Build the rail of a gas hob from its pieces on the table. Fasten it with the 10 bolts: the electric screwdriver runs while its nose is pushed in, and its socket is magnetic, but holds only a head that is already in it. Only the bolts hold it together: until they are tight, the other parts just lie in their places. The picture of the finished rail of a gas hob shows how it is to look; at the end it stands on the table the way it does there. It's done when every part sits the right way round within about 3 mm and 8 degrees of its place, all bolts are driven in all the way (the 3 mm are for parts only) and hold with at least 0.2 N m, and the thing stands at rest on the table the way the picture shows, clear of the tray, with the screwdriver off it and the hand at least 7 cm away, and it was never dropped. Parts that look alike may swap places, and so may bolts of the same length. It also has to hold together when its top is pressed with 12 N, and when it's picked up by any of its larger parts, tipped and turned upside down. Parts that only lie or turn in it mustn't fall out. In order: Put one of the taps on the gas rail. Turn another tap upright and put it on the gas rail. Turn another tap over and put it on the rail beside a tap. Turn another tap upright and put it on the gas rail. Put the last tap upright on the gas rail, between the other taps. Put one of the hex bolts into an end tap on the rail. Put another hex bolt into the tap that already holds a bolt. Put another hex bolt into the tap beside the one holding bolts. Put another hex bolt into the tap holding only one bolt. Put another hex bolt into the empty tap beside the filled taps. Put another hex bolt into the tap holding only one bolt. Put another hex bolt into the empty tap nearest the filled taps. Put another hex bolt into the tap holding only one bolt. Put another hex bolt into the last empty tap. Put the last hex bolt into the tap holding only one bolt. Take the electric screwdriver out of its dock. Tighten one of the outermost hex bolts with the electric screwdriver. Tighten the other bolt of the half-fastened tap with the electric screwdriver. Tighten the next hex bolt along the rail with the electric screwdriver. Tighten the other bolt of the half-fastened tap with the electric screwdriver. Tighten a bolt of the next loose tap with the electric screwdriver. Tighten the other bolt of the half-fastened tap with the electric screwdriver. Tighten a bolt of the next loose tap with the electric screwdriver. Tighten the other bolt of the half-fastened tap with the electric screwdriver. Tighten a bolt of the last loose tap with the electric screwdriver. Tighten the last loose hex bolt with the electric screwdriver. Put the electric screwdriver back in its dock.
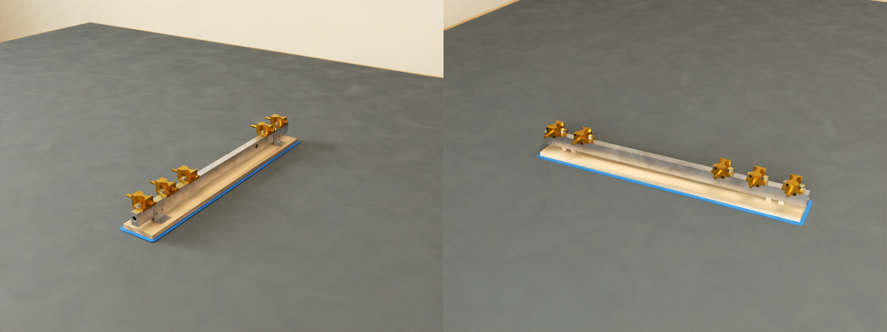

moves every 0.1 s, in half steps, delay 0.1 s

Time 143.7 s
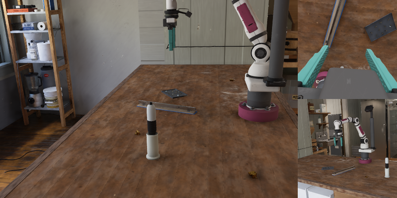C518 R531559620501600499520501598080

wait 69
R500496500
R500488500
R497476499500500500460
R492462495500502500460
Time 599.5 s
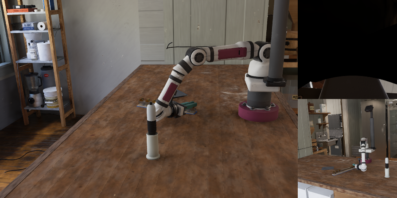C518 R554620586572509569432486572006

R499498498
hold
hold
hold
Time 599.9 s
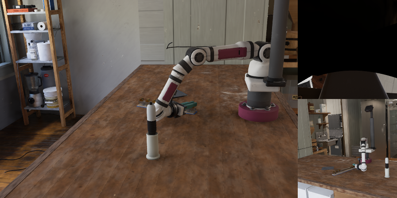C518 R554619586572509569432486572006

hold
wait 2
R500500500500500500506
hold
hold
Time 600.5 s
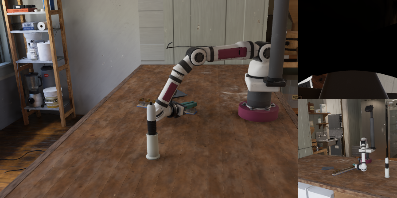C518 R554619586572509569432486572006

hold
R500498500
R500494500499500498500
R500490500497500495500
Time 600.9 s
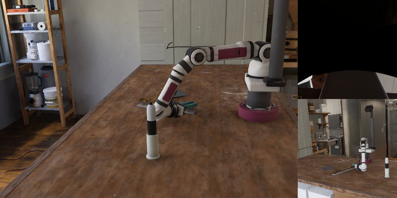C518 R554619586572509569432486572012

R500490500494500490500
R500490500492498488528
R499492503491498486500
R499494503492500488500
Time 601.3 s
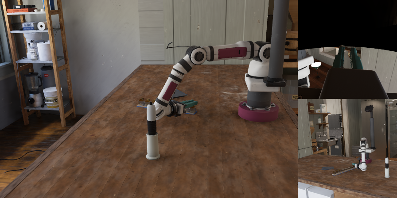C518 R554617586572508569431493572012

R500496500495500492500
R499498498
hold
hold
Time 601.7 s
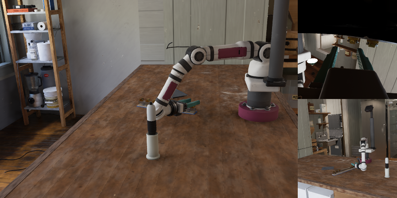C518 R554616586572506569431500572040

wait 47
R500490500
R500478500
R499464498497500499500
R498452497496498500536
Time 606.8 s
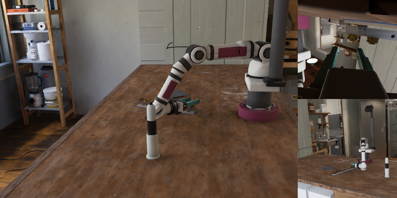C518 R554614586572507569431500572040

R490458488488494508500
R478472476480490513500
R471490466473490517500
R470500460470490519500
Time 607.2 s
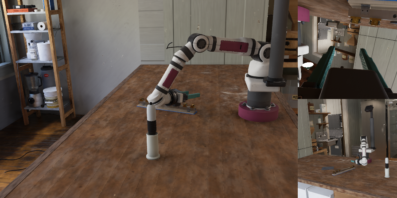C518 R552606583569516571428503569060

R469506456469490522500
R467510452468490525500
R467512448468492525500
R467512440468492525500
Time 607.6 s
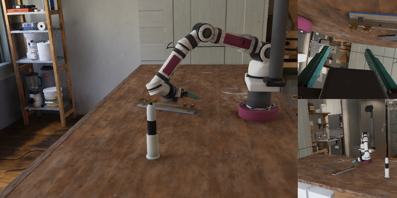C518 R545607574559542570422506562076

R469512437468494525500
R470510434469496527500
R469506432469498527500
R468504431469498527500
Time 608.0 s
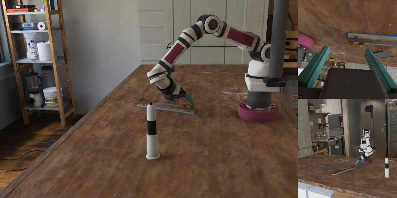C518 R539609562546565561418504558076

R467502426467498526500
R469498422467500526500
R468494416468502528500
R469492413469502527500
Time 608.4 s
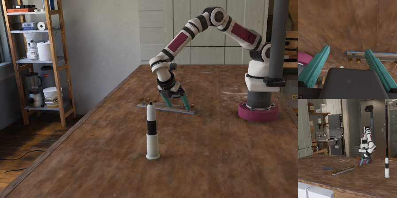C518 R532609546531584545417501556076

R467488412468502525500
R467484414468504525500
R467478414467506526500
R469474413466506524500
